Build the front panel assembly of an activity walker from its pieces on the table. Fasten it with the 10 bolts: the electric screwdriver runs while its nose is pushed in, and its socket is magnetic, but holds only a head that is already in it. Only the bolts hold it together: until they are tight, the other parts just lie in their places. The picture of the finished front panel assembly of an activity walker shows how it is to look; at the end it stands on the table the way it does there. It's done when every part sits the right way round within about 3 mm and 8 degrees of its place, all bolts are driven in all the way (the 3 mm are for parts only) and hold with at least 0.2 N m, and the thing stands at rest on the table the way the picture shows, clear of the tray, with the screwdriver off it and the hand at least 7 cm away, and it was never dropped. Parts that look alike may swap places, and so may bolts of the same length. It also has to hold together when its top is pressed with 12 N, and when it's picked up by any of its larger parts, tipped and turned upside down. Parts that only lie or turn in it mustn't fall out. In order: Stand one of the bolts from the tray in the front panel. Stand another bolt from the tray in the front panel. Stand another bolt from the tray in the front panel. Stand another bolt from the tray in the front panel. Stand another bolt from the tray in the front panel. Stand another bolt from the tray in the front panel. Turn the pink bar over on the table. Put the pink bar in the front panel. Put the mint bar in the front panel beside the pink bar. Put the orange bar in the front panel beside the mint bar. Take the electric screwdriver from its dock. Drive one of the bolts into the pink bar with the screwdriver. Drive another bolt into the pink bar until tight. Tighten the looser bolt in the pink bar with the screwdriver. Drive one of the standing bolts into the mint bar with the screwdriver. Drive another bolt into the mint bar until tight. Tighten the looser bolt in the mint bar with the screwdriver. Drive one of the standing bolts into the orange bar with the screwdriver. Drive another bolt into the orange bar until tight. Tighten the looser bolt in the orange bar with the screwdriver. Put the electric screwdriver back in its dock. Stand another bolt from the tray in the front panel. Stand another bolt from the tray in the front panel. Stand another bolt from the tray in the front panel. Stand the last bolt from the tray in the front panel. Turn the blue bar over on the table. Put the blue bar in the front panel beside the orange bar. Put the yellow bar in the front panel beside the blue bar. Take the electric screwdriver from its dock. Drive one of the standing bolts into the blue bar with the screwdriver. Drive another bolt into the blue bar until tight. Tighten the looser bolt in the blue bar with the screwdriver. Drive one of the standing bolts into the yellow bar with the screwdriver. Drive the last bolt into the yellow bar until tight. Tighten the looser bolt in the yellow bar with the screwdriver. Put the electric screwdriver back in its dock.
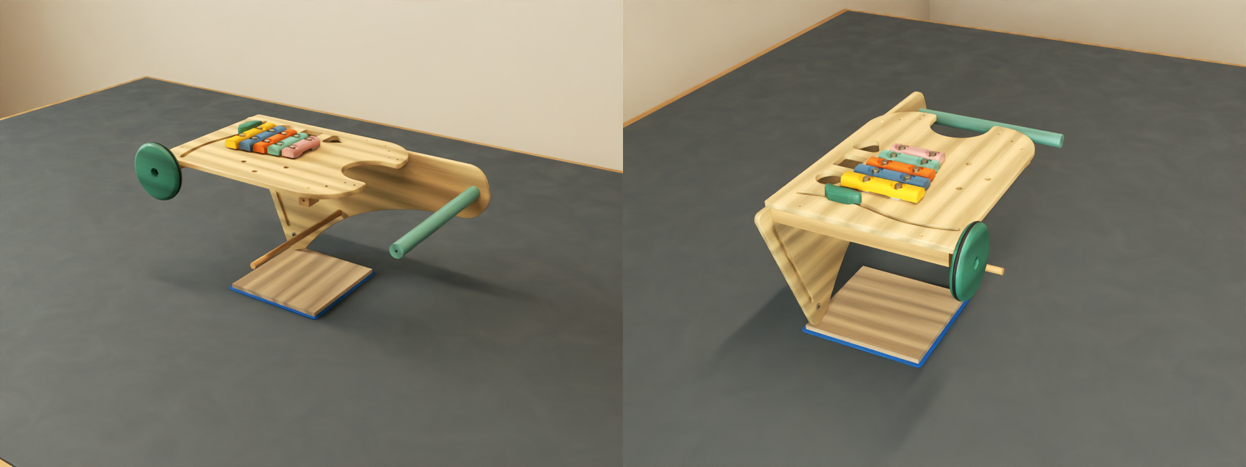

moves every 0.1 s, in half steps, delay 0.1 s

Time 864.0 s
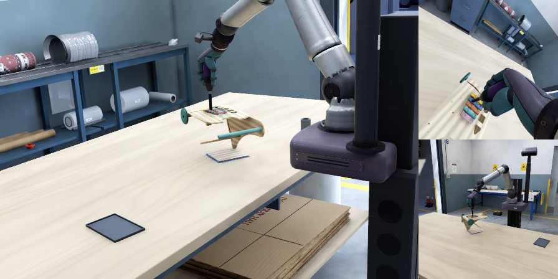C516 R499584724499600499442500582025t505525623i521563625m504567626r487559622l472561609e561498635

Rt522537486
hold
Rt510537485i499480492m501488495
Rt504536486i499478492m501490496
